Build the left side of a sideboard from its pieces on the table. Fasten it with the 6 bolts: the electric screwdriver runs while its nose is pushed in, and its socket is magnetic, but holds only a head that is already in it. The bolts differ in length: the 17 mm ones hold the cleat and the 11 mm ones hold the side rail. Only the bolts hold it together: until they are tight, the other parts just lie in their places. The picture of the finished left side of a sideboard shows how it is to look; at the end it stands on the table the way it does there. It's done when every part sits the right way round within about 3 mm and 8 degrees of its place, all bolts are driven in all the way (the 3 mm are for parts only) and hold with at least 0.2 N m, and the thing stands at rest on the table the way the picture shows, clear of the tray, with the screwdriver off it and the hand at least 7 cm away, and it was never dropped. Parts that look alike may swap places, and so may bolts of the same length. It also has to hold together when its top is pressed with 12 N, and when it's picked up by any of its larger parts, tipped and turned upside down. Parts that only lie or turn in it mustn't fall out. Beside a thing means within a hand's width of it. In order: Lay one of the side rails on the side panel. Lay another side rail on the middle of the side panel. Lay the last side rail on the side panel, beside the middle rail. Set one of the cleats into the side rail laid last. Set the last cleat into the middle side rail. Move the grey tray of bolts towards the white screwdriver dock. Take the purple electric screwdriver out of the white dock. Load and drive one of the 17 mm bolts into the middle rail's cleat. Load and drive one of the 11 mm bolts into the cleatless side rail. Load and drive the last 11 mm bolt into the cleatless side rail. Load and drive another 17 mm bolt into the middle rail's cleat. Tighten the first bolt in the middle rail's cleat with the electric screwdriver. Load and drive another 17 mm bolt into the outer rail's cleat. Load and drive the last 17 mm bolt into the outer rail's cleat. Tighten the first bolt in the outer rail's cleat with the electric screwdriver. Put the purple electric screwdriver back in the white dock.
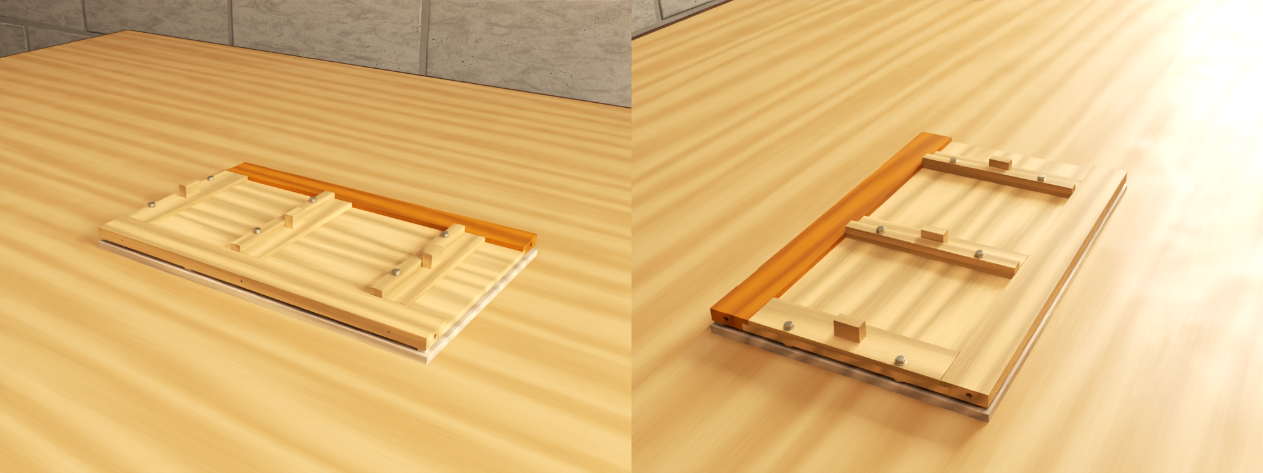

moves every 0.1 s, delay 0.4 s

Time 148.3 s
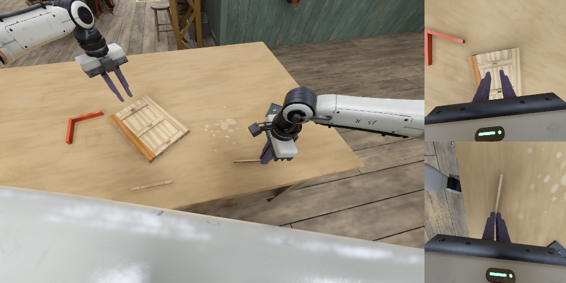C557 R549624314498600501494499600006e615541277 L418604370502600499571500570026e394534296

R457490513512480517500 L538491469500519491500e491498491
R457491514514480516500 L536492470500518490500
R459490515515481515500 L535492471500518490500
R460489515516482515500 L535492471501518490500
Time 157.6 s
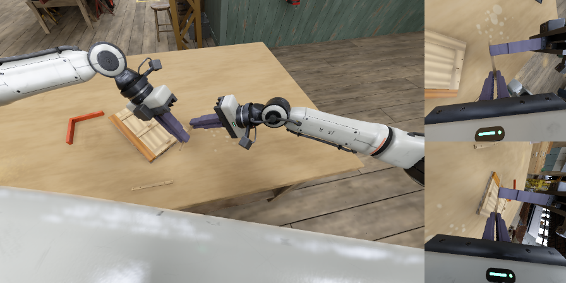C557 R485602336417549527454413515006e605562279 L482602319546588486584452474009e386542289

hold
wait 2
R501499499
R506496498
R513492497
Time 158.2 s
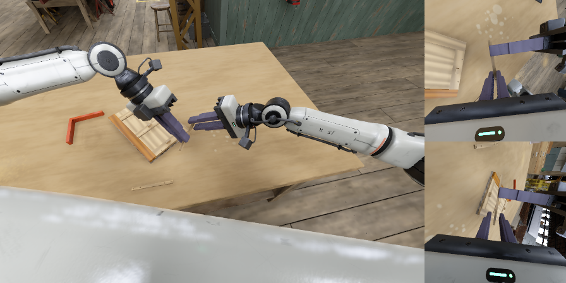C557 R485602336417549527454413515024e605562279 L482602319546588486584452474009e386542289

R523489493499500497500 L500501500
R531489488498500493500 L499501501
R537493484497500490500
R541499482495500487500 L499498500500499500500
R542502482495500485500e519475488 L496494502498496501500
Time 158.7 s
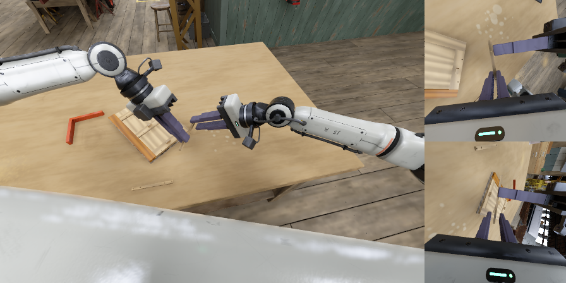C557 R490600335417549526453413515024e610559276 L482602319546587486584452474009e386542288

R541503483495500485500 L490491506496492503500e498492499
R542503483494500486500 L483495514492483507500
R543502483494499486500 L477501521490475509500
R543502485494499485500 L474506525489471510500
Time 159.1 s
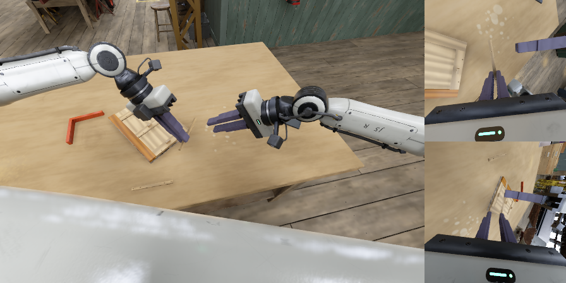C556 R507597328427564524439423520024e620549270 L481601320546588486584452476009e385542288

R543501485495500485500 L472507527488469511500
R544502484495500485500 L472508527489468511500
R544503483494500485500 L472507526490467511500e503493504
R543503481494500485500e507486488 L473507526491467511500
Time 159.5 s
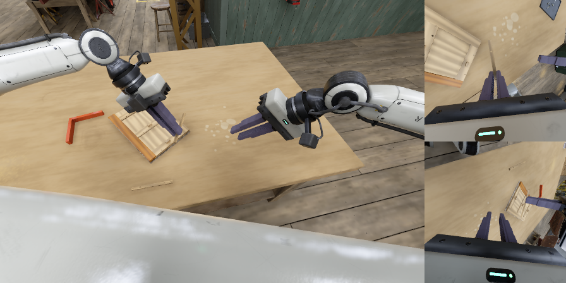C557 R526598321443580519424440525024e626541264 L472600327541590488591460508009e385539288

R544503481494499485500 L475506527492467510500e506496506
R546504483495499485500 L475507526493466510500
R545503484495500485500 L473509526493466510500
R542501483495500486500 L473504526494466509500
